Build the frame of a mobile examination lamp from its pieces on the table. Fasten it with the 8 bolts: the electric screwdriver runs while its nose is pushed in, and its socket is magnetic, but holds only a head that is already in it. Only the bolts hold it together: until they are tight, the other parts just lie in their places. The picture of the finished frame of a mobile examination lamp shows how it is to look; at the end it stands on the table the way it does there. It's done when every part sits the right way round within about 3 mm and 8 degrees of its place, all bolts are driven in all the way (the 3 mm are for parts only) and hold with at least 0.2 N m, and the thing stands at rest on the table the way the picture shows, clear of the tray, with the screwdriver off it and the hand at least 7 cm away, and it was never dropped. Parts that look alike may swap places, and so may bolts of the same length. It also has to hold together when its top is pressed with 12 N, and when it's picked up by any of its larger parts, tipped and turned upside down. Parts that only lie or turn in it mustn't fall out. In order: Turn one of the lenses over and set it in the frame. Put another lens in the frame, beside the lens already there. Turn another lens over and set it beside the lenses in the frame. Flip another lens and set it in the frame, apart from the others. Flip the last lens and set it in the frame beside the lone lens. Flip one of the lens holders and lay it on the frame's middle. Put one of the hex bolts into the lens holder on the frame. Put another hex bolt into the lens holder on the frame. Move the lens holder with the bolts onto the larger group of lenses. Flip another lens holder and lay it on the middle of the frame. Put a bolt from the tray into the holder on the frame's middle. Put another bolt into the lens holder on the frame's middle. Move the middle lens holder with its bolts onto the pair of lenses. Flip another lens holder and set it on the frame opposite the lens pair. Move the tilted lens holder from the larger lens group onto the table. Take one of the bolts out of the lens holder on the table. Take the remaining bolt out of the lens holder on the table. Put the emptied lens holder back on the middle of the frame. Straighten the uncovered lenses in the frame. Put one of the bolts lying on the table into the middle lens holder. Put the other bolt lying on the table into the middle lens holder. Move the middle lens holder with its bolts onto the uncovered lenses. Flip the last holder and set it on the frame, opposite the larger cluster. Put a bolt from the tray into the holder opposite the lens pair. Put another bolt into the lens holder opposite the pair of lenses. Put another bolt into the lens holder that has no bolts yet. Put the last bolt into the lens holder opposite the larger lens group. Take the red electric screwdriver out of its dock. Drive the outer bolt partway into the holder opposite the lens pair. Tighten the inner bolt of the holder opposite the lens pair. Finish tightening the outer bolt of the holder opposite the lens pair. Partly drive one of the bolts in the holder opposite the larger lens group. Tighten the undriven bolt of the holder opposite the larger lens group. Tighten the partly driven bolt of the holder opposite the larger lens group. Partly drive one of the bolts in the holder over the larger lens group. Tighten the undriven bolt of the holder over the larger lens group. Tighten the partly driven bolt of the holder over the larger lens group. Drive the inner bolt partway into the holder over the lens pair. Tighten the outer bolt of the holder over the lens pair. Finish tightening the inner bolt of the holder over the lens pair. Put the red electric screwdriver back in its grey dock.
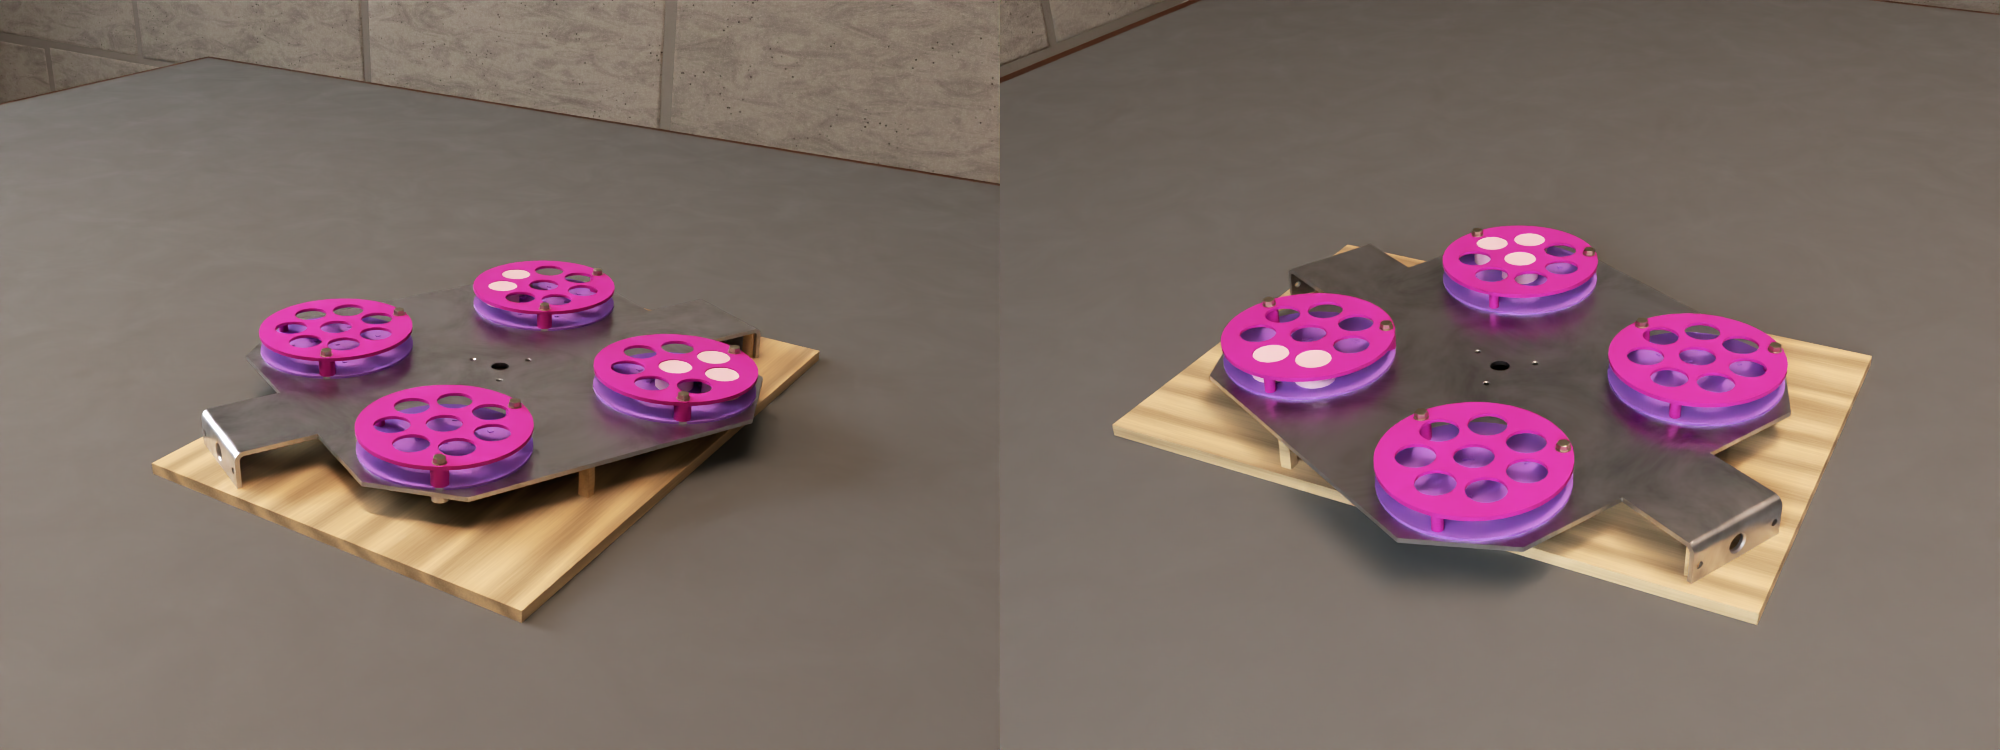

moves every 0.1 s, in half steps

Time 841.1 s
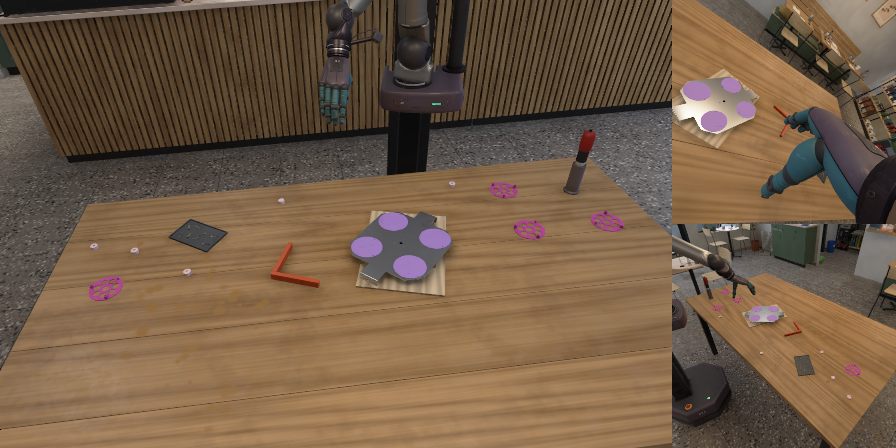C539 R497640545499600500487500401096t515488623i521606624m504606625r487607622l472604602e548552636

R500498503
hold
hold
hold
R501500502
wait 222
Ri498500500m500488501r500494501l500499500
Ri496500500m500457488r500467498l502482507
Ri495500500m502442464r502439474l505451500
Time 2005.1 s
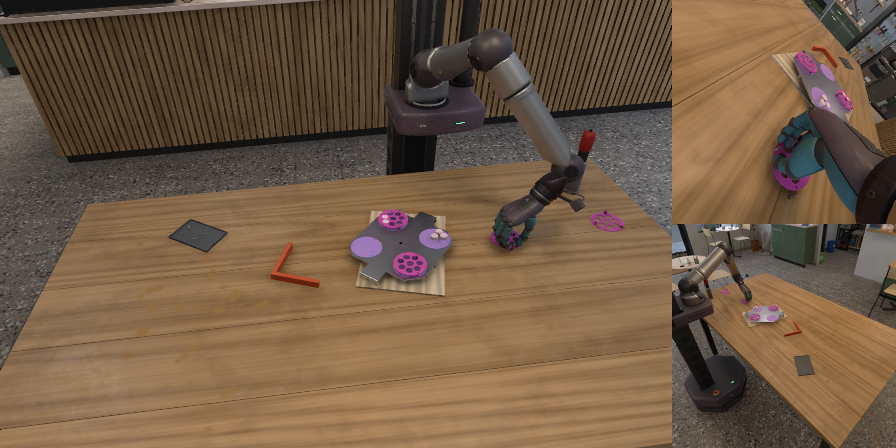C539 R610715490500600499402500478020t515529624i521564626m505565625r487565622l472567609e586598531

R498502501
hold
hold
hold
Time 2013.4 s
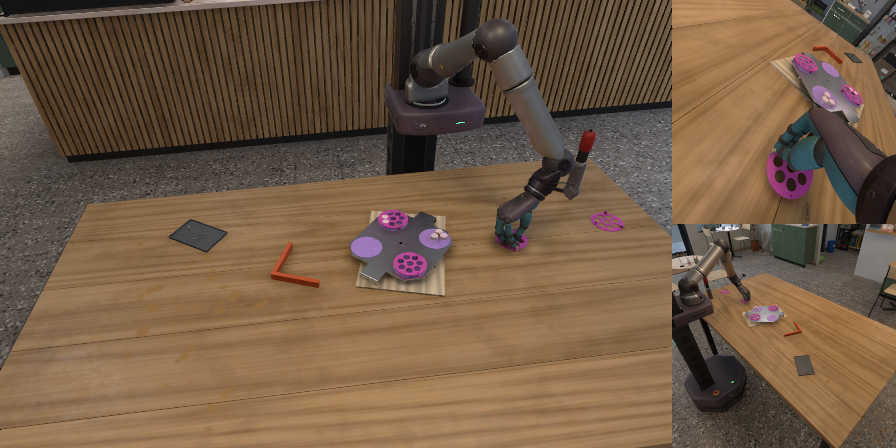C539 R610714490505598481402500478000t513547622i521549625m504555624r487550621l472552609e589594534

hold
R498498501489500498500r500499501l500498500
R498500501
hold
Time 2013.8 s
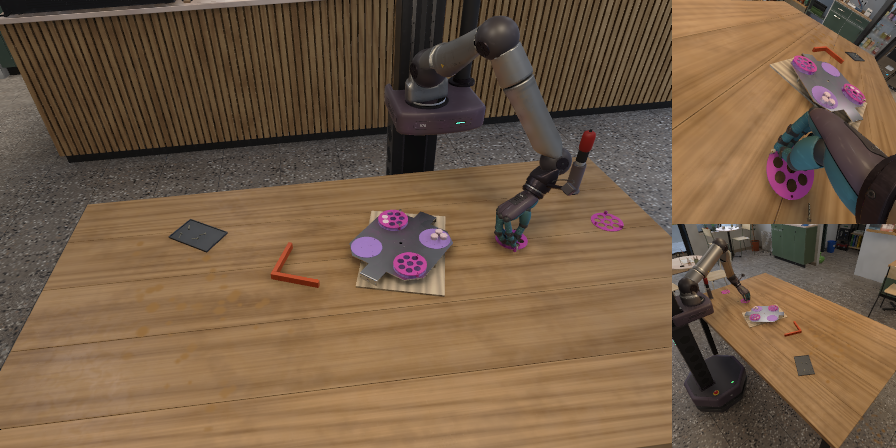C539 R610714490505597476402500478000t514547622i521549625m504555624r488548621l472551609e590593535

Rl500501500
Rr500503501l500502500
hold
hold
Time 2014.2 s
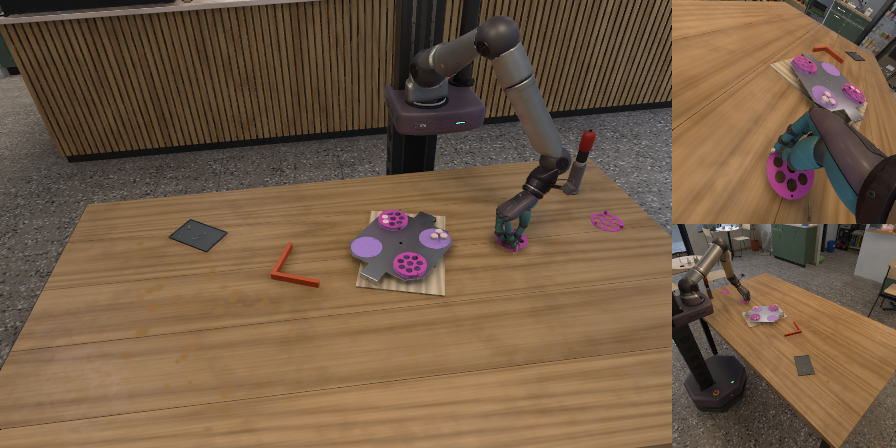C539 R610714490505597475402500478000t514547622i521549625m504555624r488548621l472552609e590593535

Rr500501501l500498500
hold
hold
Rr499503501l501502500
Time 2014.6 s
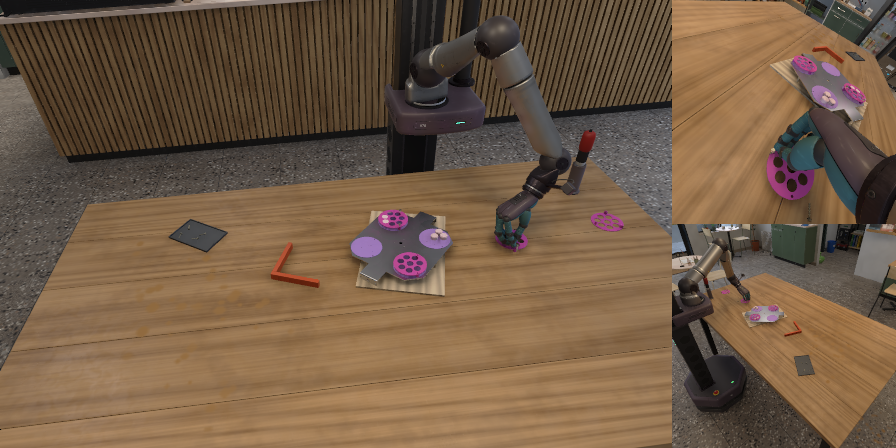C539 R610714490505597475402500478000t514547622i521549625m504555624r488547621l472550609e590593535

Rr499501501l501501500
Rl500499500
Rl500499500
hold
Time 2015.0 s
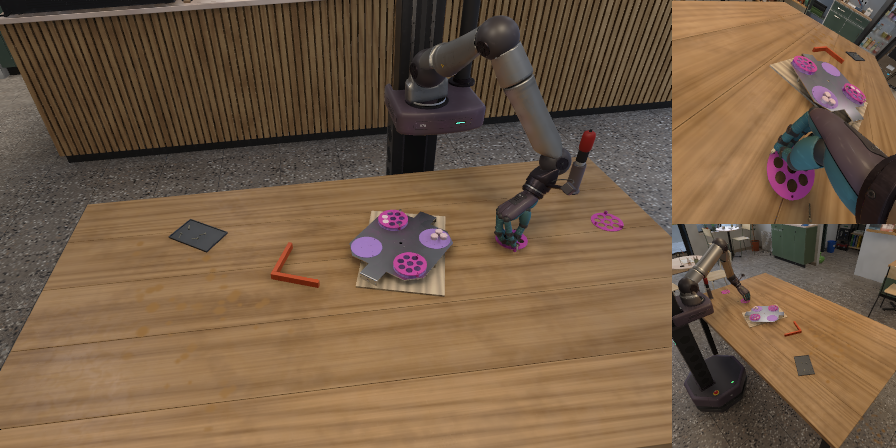C539 R610714490505597475402500478000t514547622i521549625m504555624r488547621l472551609e590593535

hold
Rr500504501l500502500
hold
hold
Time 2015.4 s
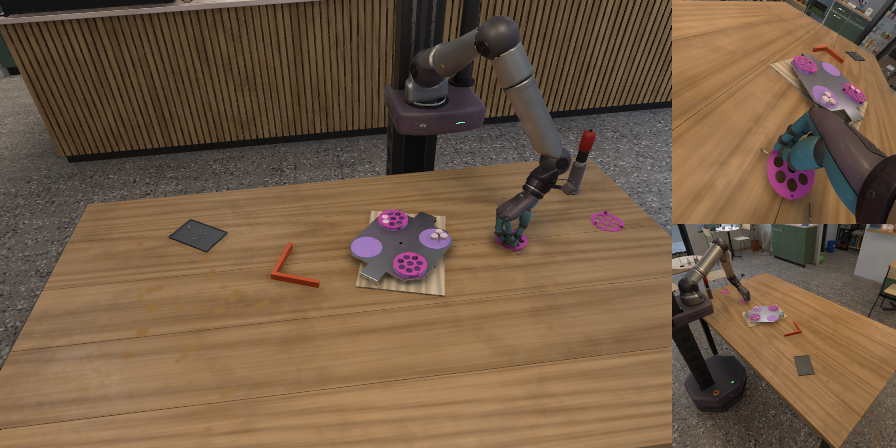C539 R610714490505597475402500478000t514547622i521548625m504555624r488548620l472552609e590593535

hold
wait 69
R498498501t504514494i499491496m500496499
Rt505522489i498486494m500494498
R498494501t505522488i498486493
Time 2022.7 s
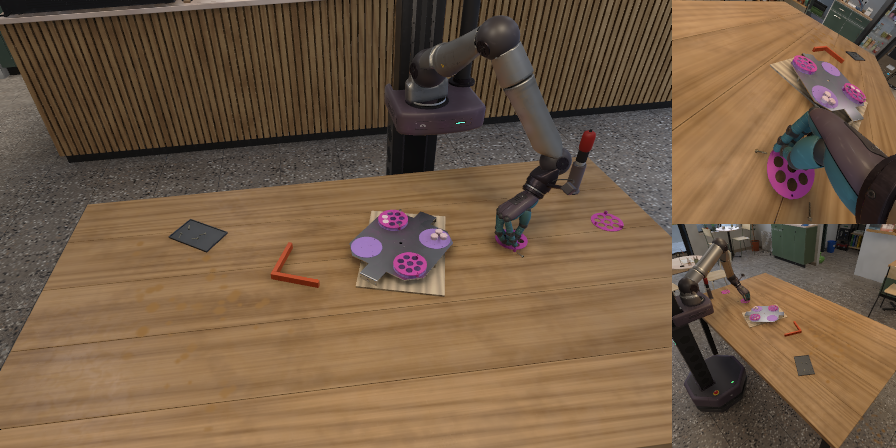C539 R611714490505597475402500478000t513551620i522545624m503555624r488549621l472553609e590593535

R498488501m501493497
R497480502t505515492i498491495m501494497l500501500
R496472505500498500500t504504498i499499499m501497499r500503500l500503500
R494466512503492500500t502483503i501517503m500508500r500510500l500512500
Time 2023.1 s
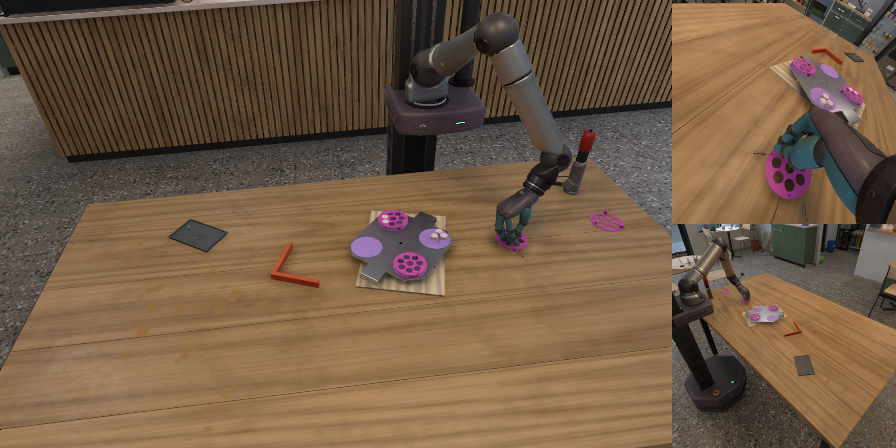C539 R610711490505597475403500478000t513551620i521546623m504556625r488553622l472555609e590591536

R489464525504484502500t502475504i501519502m500511500r500516501l500516500
R484464539508474504500t502478505i501517502m500508501r500510500l500510500
R479466550511468505500t502476502i499518500m500516501r500516500l500514500
R475468555511464505500t501490500i499510500m500508500r500508499l500508500
